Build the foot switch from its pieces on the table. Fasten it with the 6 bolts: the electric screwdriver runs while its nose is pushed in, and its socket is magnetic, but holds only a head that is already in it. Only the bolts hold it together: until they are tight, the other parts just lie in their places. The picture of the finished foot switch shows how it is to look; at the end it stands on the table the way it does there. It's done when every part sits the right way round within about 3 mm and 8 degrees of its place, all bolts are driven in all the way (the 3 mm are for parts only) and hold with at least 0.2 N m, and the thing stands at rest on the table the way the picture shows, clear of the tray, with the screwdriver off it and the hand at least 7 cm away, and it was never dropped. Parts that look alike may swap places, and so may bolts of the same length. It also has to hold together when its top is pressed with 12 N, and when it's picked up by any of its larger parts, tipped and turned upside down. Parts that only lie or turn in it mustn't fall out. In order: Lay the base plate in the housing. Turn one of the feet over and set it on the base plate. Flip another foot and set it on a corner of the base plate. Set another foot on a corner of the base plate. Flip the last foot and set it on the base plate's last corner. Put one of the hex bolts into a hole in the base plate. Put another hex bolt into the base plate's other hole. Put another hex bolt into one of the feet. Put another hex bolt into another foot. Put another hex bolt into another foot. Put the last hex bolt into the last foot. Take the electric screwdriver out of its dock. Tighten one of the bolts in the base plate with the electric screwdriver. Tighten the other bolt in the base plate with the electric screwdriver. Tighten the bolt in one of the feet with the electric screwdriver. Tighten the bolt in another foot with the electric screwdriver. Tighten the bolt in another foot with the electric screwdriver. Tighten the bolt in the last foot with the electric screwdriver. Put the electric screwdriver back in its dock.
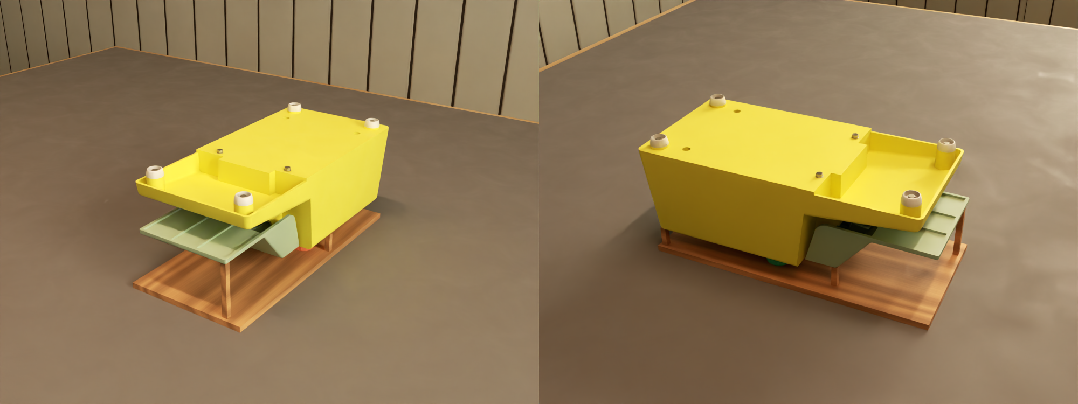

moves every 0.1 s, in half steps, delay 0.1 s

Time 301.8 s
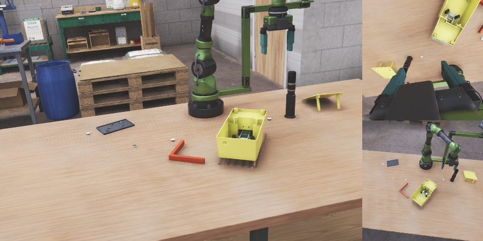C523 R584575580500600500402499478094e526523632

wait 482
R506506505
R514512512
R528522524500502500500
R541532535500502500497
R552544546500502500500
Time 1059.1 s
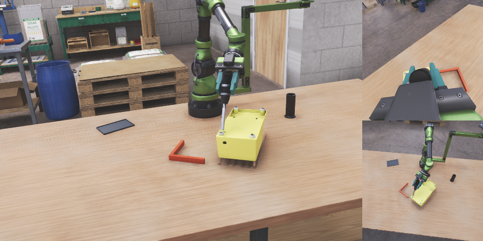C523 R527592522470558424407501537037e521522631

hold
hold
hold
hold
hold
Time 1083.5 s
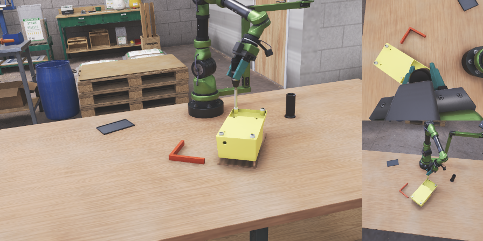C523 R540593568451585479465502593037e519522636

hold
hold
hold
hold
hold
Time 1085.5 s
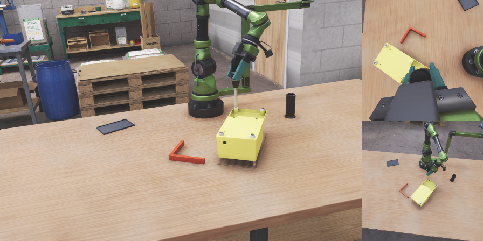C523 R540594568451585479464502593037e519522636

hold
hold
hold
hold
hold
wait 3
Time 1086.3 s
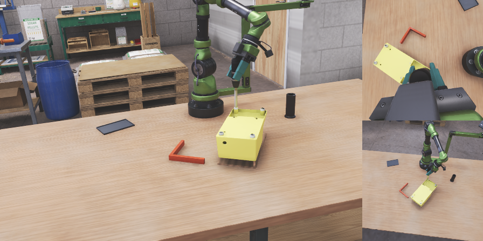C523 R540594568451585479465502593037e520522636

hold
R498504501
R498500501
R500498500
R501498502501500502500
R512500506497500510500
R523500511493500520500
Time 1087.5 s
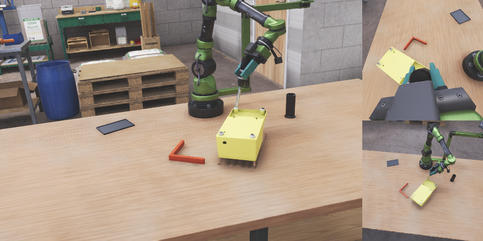C523 R548593571432568473465502593036e529523631

R526510511492500523500
R519506508495500516500
R510500503
R504496502
R504494502
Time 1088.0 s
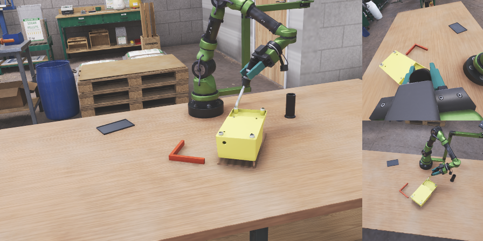C523 R552594572422555469464501593037e539526627

R505488504
R507486502
hold
R500496500
R500498500
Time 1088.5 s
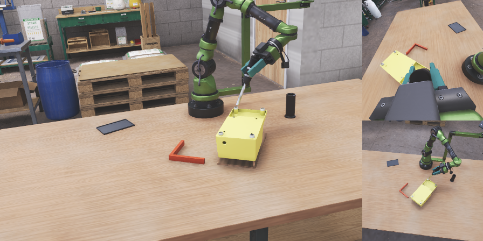C523 R553591573423556470464501593037e538526627

hold
hold
hold
hold
hold
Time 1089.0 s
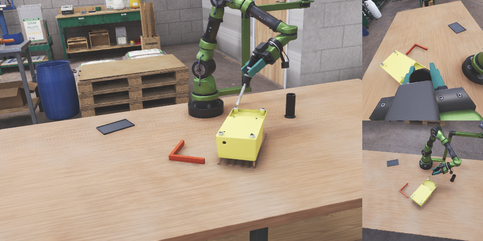C523 R553591573423556470464501593037e538526627

hold
hold
hold
hold
hold
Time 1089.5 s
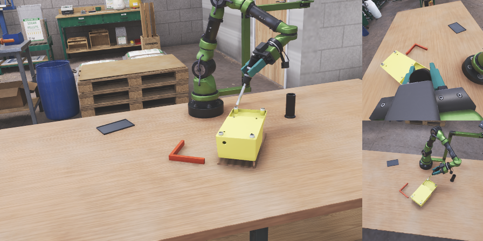C523 R553591573423556470464501593037e538526627

hold
hold
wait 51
R502496499
R502492496502498496500
R507488490506496491500
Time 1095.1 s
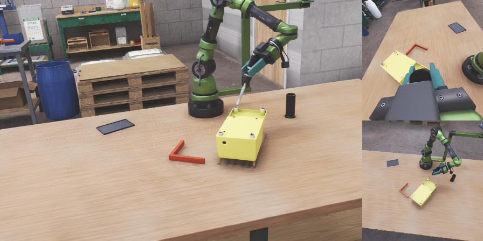C523 R554591572423556470464501593037e538526627

R516482478508492484500
R522478466512488476500
R531480455516484468500
R534484452517482465500
R531488457513482468500
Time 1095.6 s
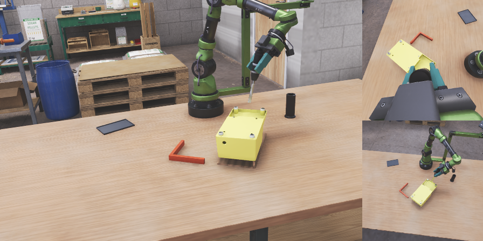C523 R559587564440575470455499589037e534525627

R523494468511484474500
R514498479505490484500
R507500490501496492500
R503500498500498497500
hold
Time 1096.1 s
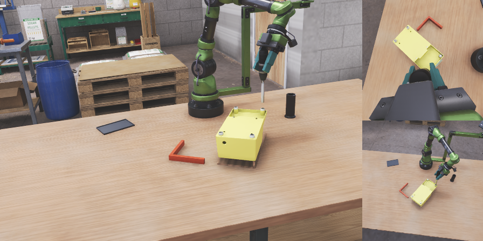C523 R564586558457585471446502584037e532524627

hold
R500498500
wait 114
R502500503498500501500
R505504506497500502500
R508510511494500505500
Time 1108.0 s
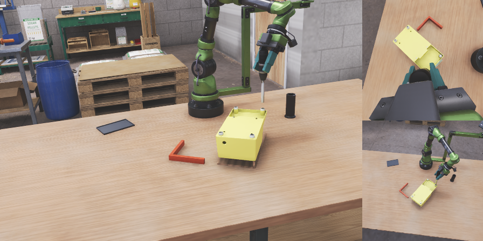C523 R564586558457585470446502584037e532524627

R508514514488500507500
R509514516488500507500
R509514516489500506500
R507512510492500506500
R504508505
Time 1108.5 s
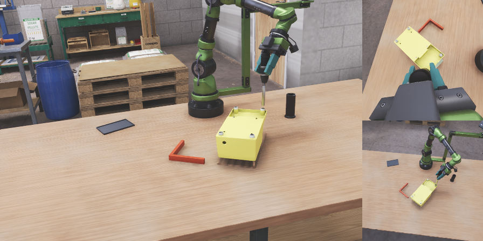C523 R566590562452580463446507584037e533524628

hold
R501500502
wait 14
R499500498
hold
R499498498
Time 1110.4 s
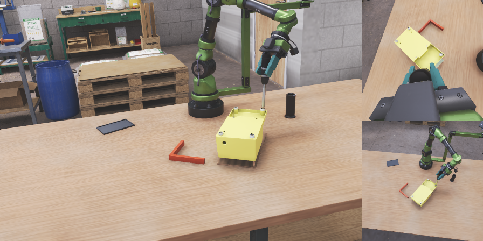C523 R567591562451578461445507583037e534524628

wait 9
R502500499
hold
R500502500
R500504500
R500504500
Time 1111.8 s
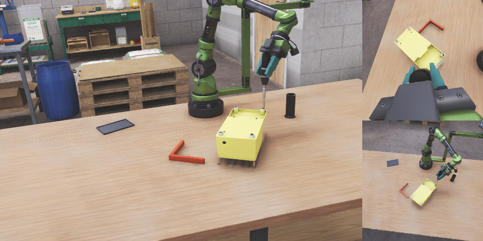C523 R567591562451578461445507583037e534525628

R500504500500500500500
hold
hold
hold
R500502500
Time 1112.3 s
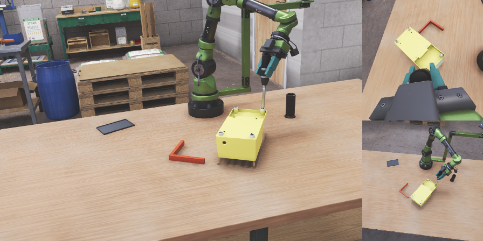C523 R567591562451578461445507584037e534525627

hold
hold
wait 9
R500504500
R500508500
R500510500
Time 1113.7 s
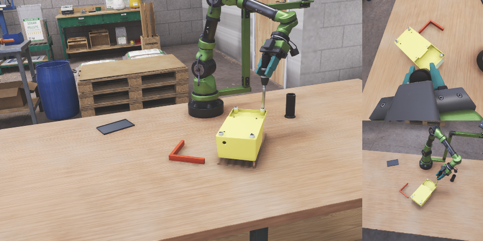C523 R567591562451578461445507584037e534525627

hold
hold
R501502502
R501500502
hold
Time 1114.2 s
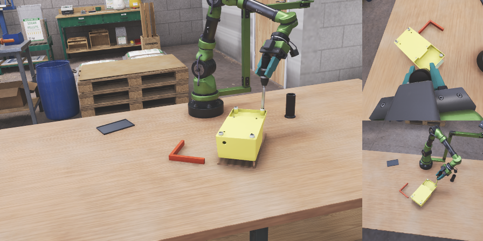C523 R566592562450578461446507584037e534525627

R502502499
hold
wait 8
R501502502
R501500502
R501496502
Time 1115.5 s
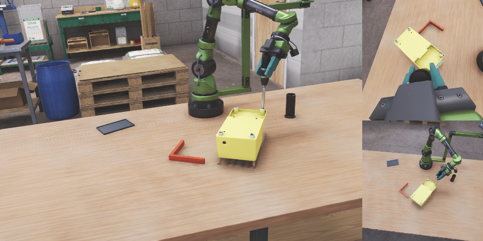C523 R566591562450578461446507584037e534525627

R502494499
R499488496503500498500
R495484494505502496500
R493484490507502492500
R492484489510502493500
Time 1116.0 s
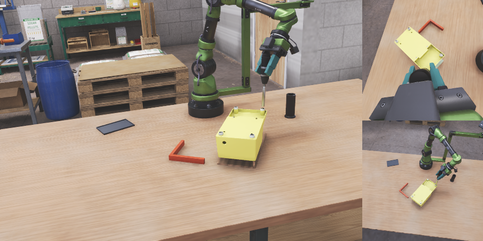C523 R566589561452580463446506584037e533524628

R492486489510502493500
R494488489508502494500
R496490491505500496500
R496494495503500498500
hold
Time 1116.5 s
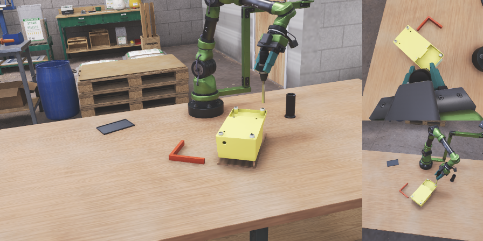C523 R564586558456585470447503585037e532524627

hold
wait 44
R497502502499500498500
R495506506496500495500
R492510509492500493500
R488512511491500492500
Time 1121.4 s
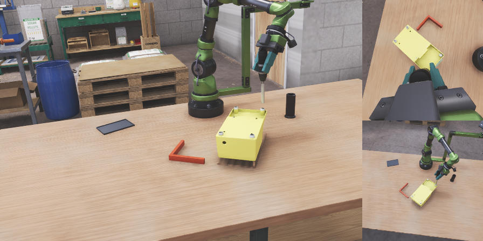C523 R563587559458586469448505585037e531524628

R490514513491500492500
R491514512491500492500
R494510509
R498506504498500497500
hold
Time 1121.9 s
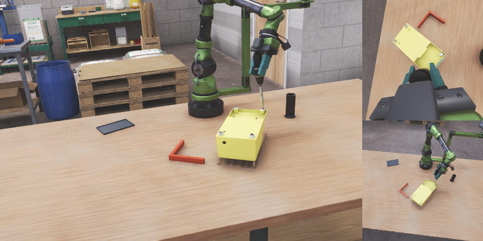C523 R561591561464586463448515584037e525522633

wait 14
R498500501
hold
hold
hold
hold
hold
hold
hold
hold
hold
hold
hold
hold
R500500500
R500502500
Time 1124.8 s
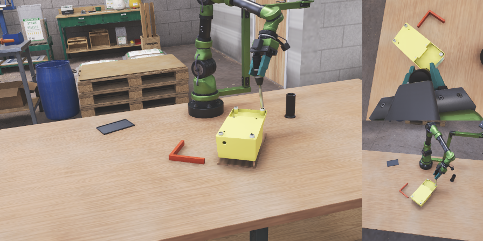C523 R561591562465586463448516584037e524522633

hold
R500502500
R500504500
R498504501
R500506503
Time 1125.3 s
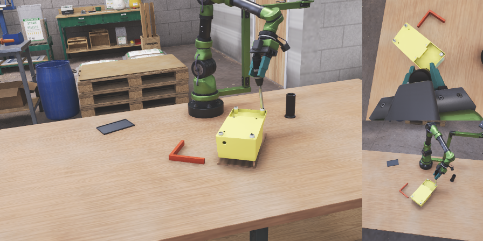C523 R561592561465586462448516584037e524522633

R500504500
R500502500
hold
hold
hold
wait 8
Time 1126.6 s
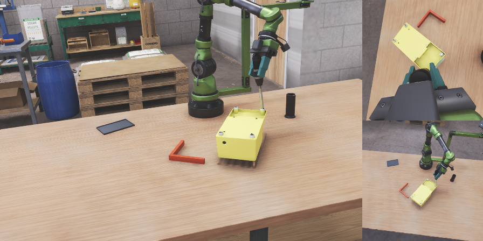C523 R560592561465586462448516584037e524522633

hold
R500506500
R500512500
R500512500
hold
R501504502
R500500503
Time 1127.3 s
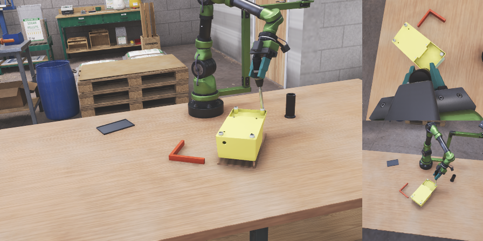C523 R561593561465586462448516584037e525522633

R500500503
hold
hold
hold
hold
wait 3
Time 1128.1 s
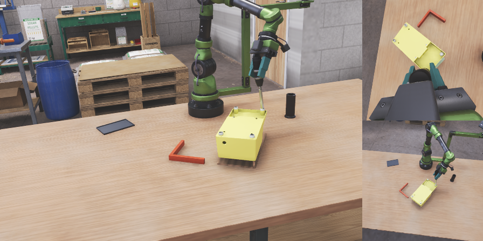C523 R561592562465586462449517584037e524522633

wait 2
R500502500
R503502498505500504500
R507502492508500507500
R508502491510500510500
R510502490512500509500
R510502490512500509500
